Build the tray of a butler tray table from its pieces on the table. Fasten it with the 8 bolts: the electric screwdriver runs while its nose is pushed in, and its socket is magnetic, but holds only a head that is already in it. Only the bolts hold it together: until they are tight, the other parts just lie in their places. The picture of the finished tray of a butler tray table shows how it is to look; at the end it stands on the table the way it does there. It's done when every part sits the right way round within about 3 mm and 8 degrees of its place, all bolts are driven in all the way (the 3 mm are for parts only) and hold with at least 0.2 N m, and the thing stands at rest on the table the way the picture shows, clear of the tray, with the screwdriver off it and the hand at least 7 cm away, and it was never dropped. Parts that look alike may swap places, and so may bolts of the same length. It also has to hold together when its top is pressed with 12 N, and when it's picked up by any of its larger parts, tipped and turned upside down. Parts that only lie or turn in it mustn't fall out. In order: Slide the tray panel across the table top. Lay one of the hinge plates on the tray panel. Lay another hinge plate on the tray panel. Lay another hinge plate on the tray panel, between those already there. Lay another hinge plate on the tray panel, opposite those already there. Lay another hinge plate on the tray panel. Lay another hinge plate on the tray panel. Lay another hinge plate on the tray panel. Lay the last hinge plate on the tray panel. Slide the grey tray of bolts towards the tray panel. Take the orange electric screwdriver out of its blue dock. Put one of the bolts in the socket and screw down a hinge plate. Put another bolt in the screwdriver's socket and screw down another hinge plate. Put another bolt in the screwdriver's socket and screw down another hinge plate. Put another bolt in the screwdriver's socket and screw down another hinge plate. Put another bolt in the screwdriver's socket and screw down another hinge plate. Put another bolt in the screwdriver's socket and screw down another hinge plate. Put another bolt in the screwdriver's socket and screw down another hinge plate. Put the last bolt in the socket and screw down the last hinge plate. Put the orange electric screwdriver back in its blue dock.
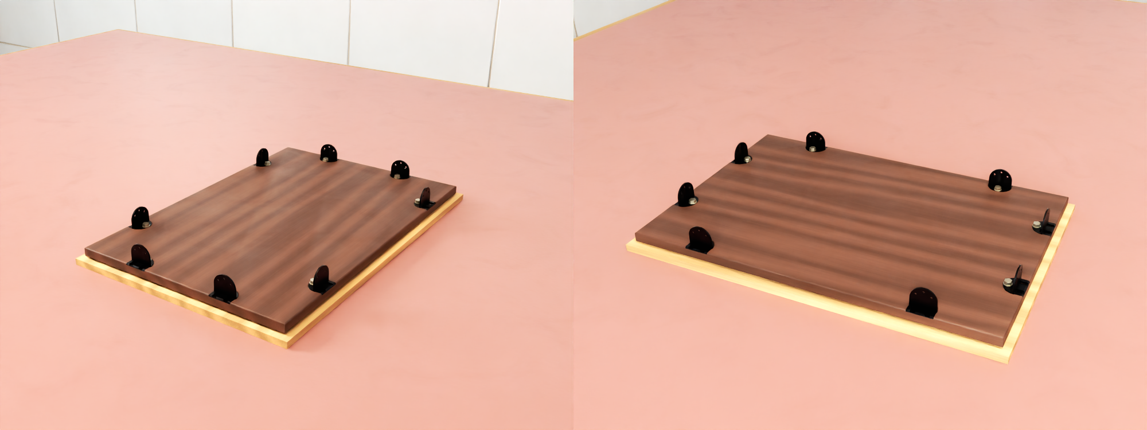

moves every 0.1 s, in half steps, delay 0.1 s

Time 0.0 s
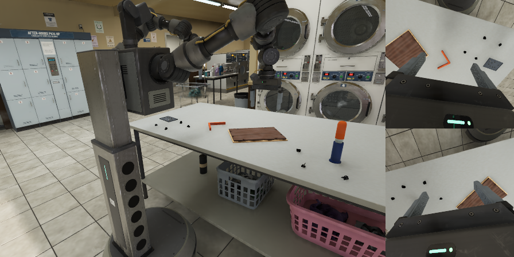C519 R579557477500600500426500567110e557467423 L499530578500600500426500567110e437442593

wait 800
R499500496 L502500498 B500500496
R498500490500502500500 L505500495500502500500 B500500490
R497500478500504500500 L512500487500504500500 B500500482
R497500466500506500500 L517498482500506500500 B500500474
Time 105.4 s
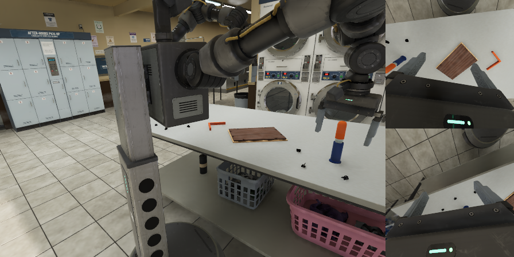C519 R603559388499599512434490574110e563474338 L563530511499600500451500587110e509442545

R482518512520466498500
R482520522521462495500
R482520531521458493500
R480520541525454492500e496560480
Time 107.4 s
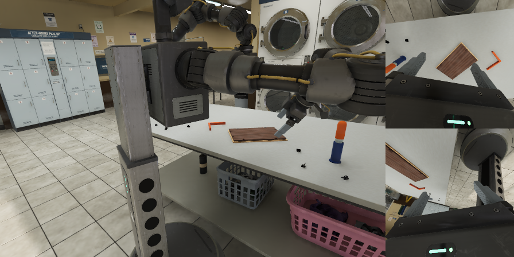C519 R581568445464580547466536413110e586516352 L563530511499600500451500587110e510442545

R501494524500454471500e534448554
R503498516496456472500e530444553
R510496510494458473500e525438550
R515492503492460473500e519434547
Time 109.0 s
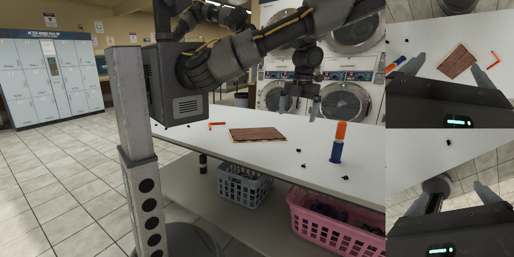C519 R597558440496600504560506421110e592472379 L563530511499600500451500587110e510442545

R510490490494494493500e492476508
R507494492
hold
R502498498
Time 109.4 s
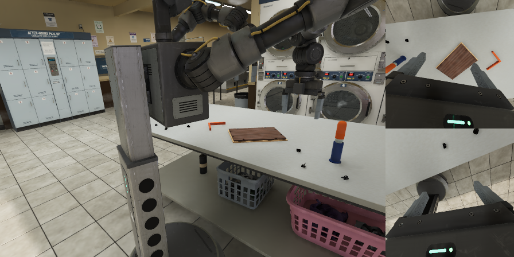C519 R599556439500600501563501423110e591467381 L563530511499600500451500587110e510442545

hold
hold
hold
hold
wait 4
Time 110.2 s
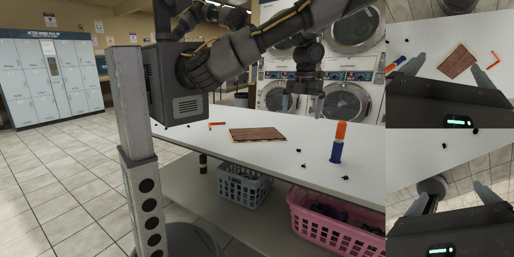C519 R599556438500600501563501423110e590467380 L563530511499600500451500587110e510442545

hold
R500500500500500498460 L500500500500498500460
R497506507500506498460 L501508506500490500460
R494512518498512500460 L503518516500478500460
R492522537498524500460 L507534533500456500460
R490530556500536500467 L511546549500434500471
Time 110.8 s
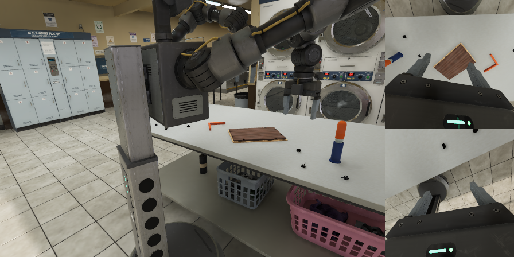C519 R598558440500600500559500419086e591467382 L563532513499600500442500582081e510443546

R488542568500548500500 L513560561500412500500
R488546574500554500500e522518581 L517566566500400500500
R484548577500558500500 L518570570500394500500
R482546578500558500500 L518570572502392500500
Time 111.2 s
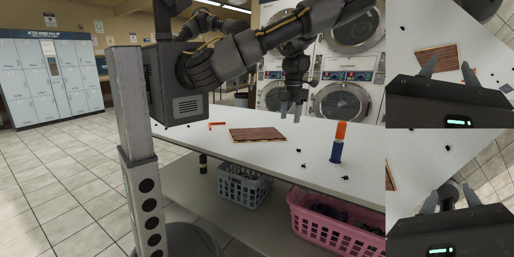C519 R596566454500600499528499404060e596470396 L567545525499600499405499532060e515453556

R482546578500558500500 L516570574502392500500
R485548581502558500500 L518570574502392500500
R486548583502558500500 L518568574502392500500
R484548584500558500500e501538588 L518568572502392500500
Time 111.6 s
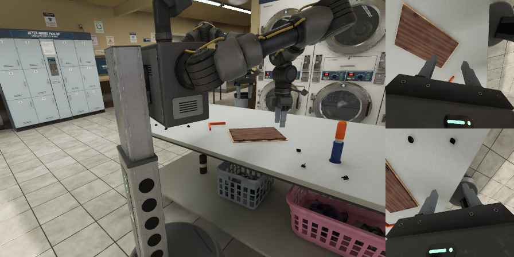C519 R593576470499600500488500401060e599477414 L570559540499600500409499458060e518466566

R481548582500560500500 L514570573500392498500
R481548580500558500500 L512572571500392498500
R483548582500558500500 L514574575502392500500
R487548581500558498500 L521572575502392500500
